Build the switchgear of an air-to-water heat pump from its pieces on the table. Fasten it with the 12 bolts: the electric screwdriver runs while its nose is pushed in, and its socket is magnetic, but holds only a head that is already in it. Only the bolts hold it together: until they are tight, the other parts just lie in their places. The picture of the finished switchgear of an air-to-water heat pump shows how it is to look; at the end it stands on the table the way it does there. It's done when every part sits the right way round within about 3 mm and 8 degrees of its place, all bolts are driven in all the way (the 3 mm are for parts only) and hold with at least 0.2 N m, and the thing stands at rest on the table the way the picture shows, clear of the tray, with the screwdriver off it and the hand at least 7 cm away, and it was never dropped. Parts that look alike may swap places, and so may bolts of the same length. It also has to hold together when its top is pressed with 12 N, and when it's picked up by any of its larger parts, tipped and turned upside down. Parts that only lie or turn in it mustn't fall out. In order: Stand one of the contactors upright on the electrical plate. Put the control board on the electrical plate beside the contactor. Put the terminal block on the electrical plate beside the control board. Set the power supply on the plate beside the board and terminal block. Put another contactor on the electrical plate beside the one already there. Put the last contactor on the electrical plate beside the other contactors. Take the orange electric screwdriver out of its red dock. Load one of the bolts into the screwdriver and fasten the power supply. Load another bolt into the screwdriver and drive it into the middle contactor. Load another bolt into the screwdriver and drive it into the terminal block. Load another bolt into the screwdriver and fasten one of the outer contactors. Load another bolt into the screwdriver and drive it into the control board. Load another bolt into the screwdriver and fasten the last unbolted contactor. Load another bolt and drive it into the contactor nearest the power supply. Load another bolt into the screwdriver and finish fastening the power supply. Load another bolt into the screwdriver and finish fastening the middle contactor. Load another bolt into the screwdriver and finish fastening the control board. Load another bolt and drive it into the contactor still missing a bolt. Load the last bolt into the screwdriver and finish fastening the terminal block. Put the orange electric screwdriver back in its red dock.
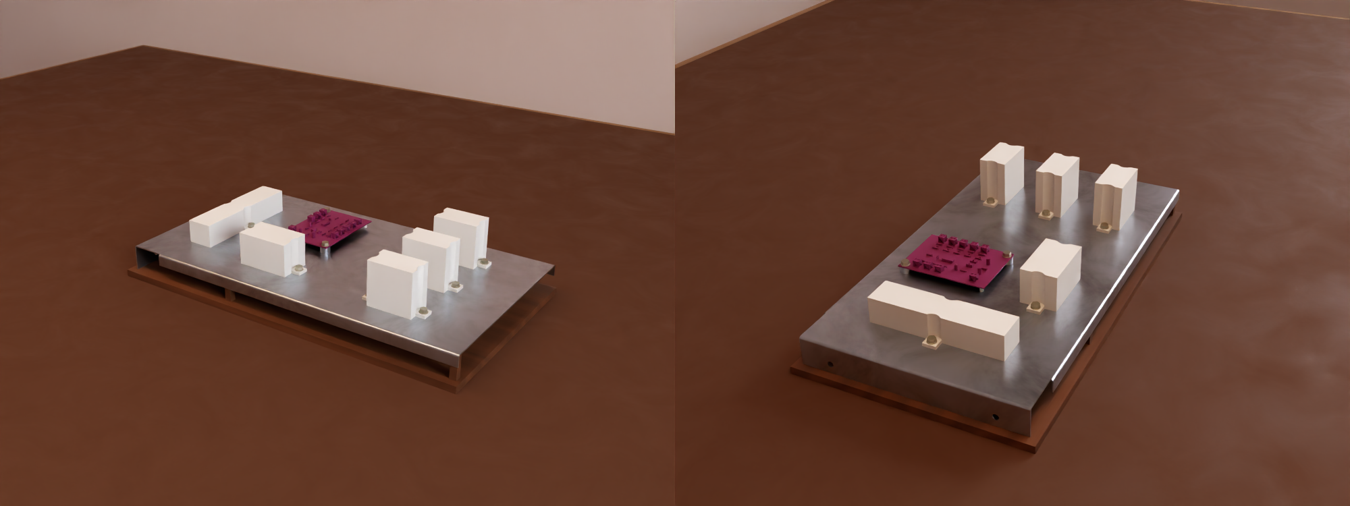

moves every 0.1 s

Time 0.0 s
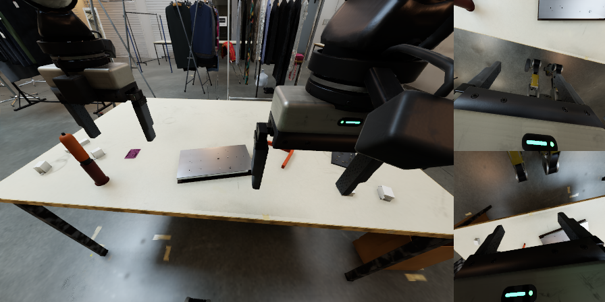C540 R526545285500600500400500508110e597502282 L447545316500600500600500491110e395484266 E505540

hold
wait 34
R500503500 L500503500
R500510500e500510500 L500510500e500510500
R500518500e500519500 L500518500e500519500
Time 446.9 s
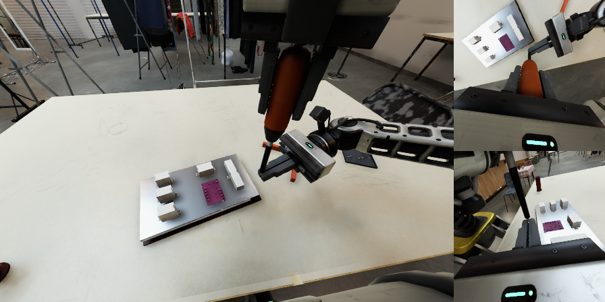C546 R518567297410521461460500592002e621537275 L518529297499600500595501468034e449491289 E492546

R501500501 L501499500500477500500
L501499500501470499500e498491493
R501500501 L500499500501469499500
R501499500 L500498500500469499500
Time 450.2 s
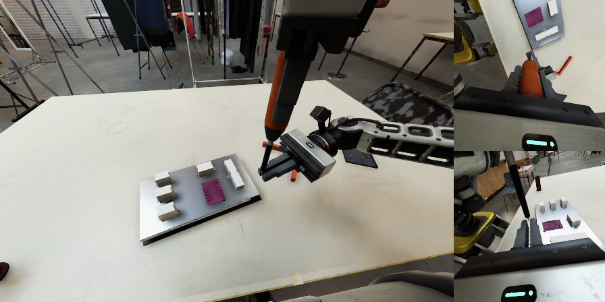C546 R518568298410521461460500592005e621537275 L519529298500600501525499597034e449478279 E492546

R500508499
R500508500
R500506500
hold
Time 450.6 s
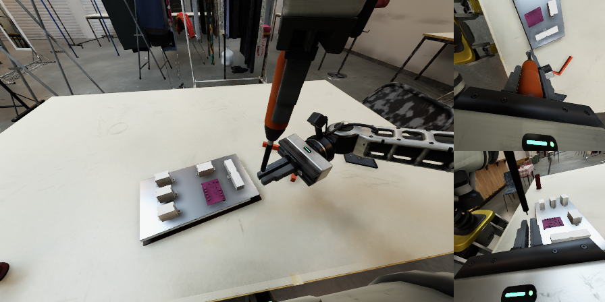C546 R518571297410521461460500592005e621538275 L519529298500600501525499597034e449478279 E492546

hold
hold
hold
hold
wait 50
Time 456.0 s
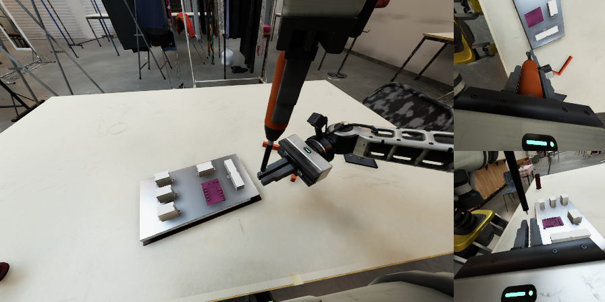C546 R518571297410521461460500592005e621538275 L519529298500600501525499597034e449478279 E492546

R503500502 L496500501
R509501504 L489502502499501500500
R519503508501500499504 L478505506499502500500
R530505515502500497500 L466508510500503500500
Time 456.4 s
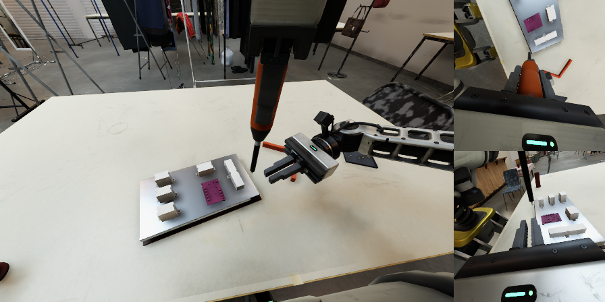C546 R524572300410522461460499592009e622538273 L512531300500600500527500596034e444479280 E492546

R538507520504499493500 L458510512500504500500
R542509523506499489500 L453512513500505500500e459508499
R544510525508499487500e502491496 L452512513500505501500
R545511526509499485500 L452512512500505501500
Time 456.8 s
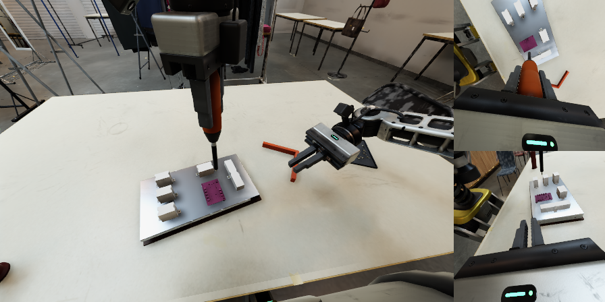C546 R543577311416540464459497591009e624536270 L491537305500600500534500594034e426483280 E492546

R546511527509499484500 L452511513500505500500
R546511527509499484500 L451511513500505500500
R546509526509498484500 L453510513500505500500
R546509526508498484500 L456512511500505501500
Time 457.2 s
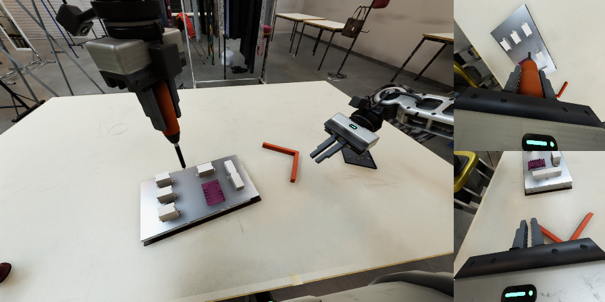C546 R564581322429563469457495590009e623534270 L471543311501600501541499591034e409490277 E492546

R546509528508498484500 L463514509500504501500
R547511529509498484500 L474515507
R547511529509498484500e494495513 L485513504500501500500
R547508530509498484500 L495509501
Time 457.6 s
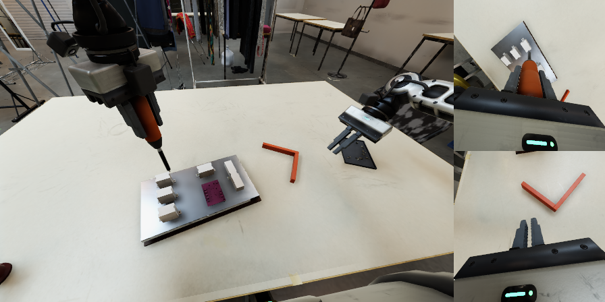C546 R584586334446581476453495588009e621534275 L460550313500600500544500590034e400497274 E492546

R546508530509498484500 L500505500
R546510528508498483500
R547509528508498483500
R548507529509498483500
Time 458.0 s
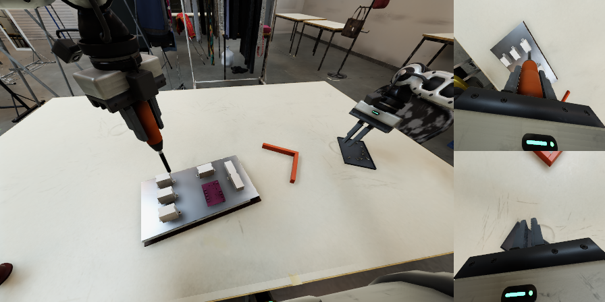C546 R605590347467593486450496586009e618533282 L461551313500600500544500590034e400497275 E492546

R548506530508497483500
R548506530508497483500
R545507528508498484500
R541509524507498485500
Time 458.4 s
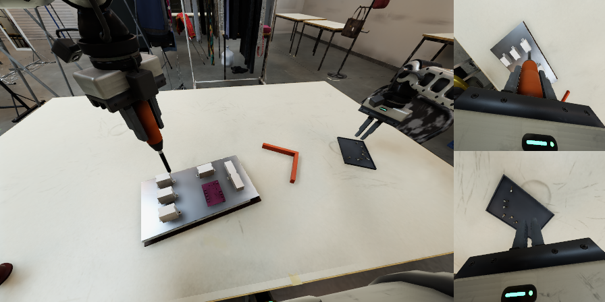C546 R625593358490599495447499585009e611533290 L461551313500600501544500590034e400497275 E492546

R533512520506498488500
R521514514504498492500
R511513508502499495500
R504509504
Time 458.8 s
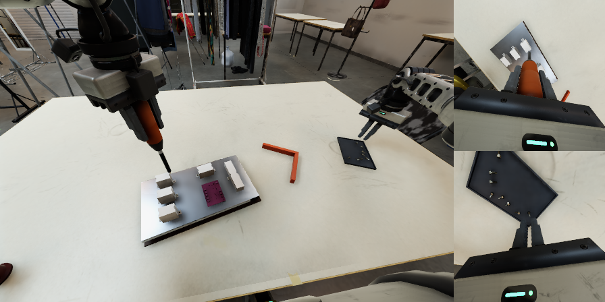C546 R633598363500600500445500584009e604536297 L461551313500600500544500590034e400497275 E492546

R500505502
R499502501
hold
hold
hold
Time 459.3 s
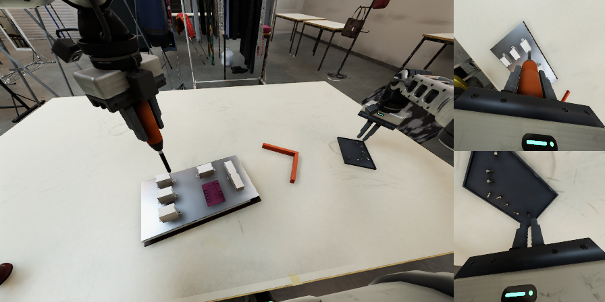C546 R633599363500600500445500584009e604536297 L461551313500600500544500590034e400497275 E492546

hold
hold
hold
hold
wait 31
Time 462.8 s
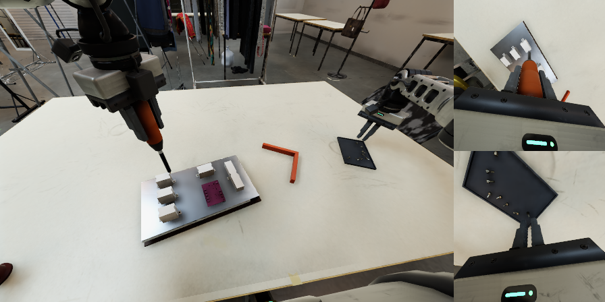C546 R633599363500600500445500584009e604536297 L461551313500600500544500590034e400497275 E492546

L500500500
L500502499
L499505499
L499511500
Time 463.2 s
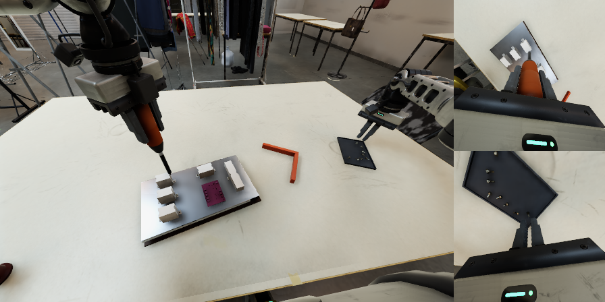C546 R633599363500600500445500584009e604536297 L461553313500600501544499590034e399498275 E492546

L500516500
L500516500
L500513500
L500509499
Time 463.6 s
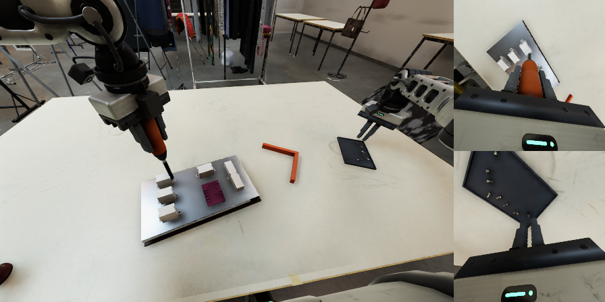C546 R633599363500600500445500584009e604536297 L461560313500600500544500590034e399501276 E492546

L500505499
L500503500
L500502501
L500502501
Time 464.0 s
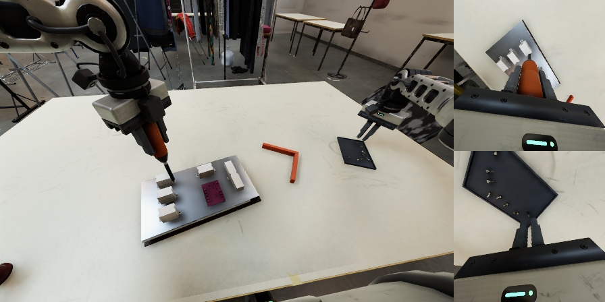C546 R633599363500600500445500584009e604536297 L461561313500600500544500590034e398502276 E492546

L500502500
hold
hold
hold
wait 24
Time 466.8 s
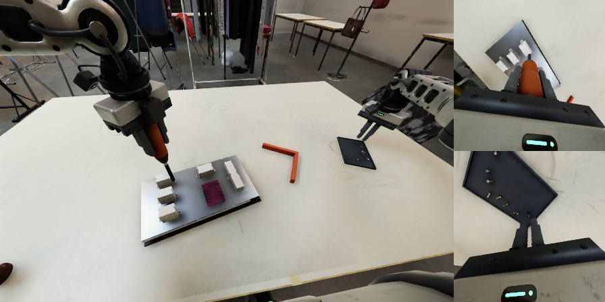C546 R633599363500600500445500584009e604536297 L461562313500600501544499590034e398502276 E492546

R499501499 L500502500
R498503498 L501504500
R497505497 L500506499
R495507497 L500508499
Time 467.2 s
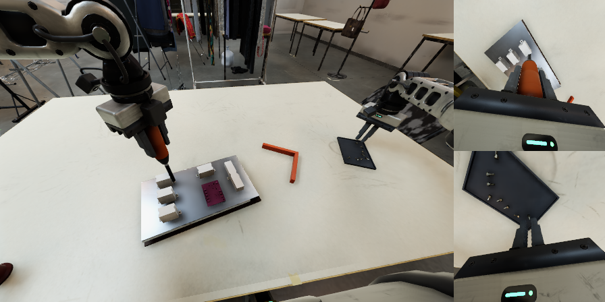C546 R632600362500600500445500584009e606536296 L461563313500600501544499590034e398502277 E492546

R495507497
R496507499 L500505500
R498506500
R499505500
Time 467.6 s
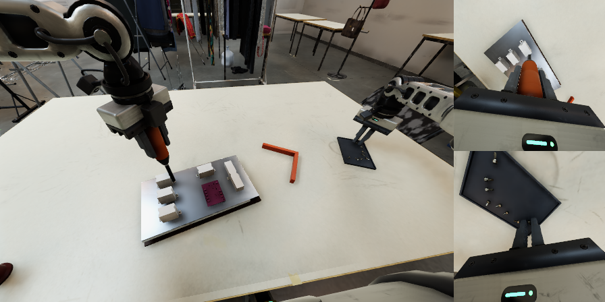C546 R630603362500600500445500584009e607537294 L461564313500600501544499590034e398503277 E492546

R500503500 L500505499
R500502500
L500505500
hold
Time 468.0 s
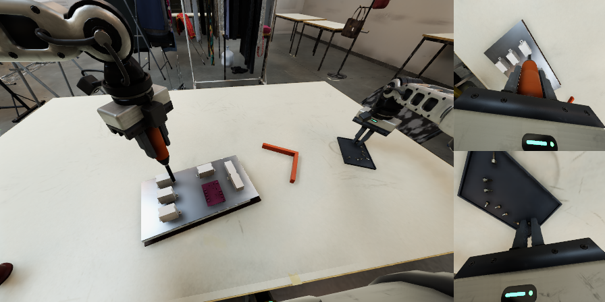C546 R630604362500600500445500584009e607538294 L461564313500600501544499590034e398503277 E492546

R500500500500500500491
hold
L500505500
hold
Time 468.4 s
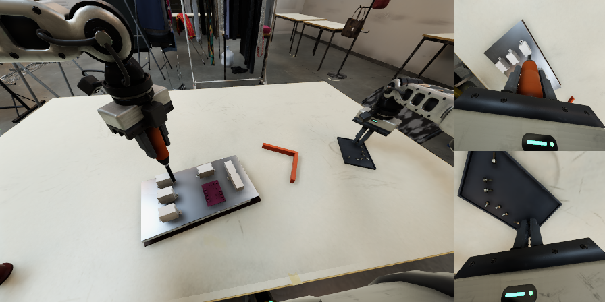C546 R630604362500600500445500584006e607538294 L461564313500600501544499590034e398503277 E492546

hold
hold
hold
hold
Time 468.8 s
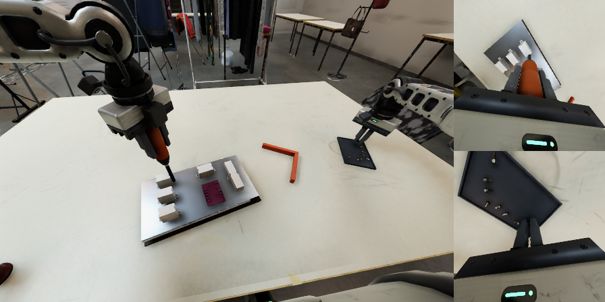C546 R630604362500600500445500584006e607538294 L461564313500600501544499590034e399503277 E492546

R499500500 L500505500
R498500499
R497499498 L500505500
R495499497
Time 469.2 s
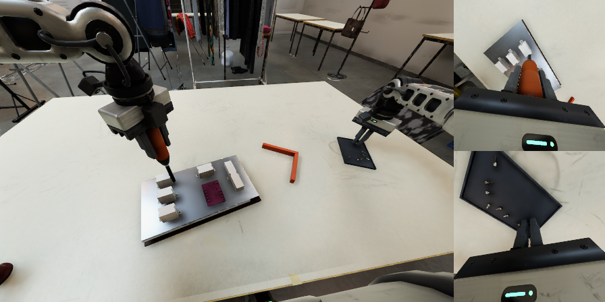C546 R629604361500600500445500584006e608538293 L461564313500600501544499590034e399503277 E492546

R494500496
R495501497
R496501498
hold
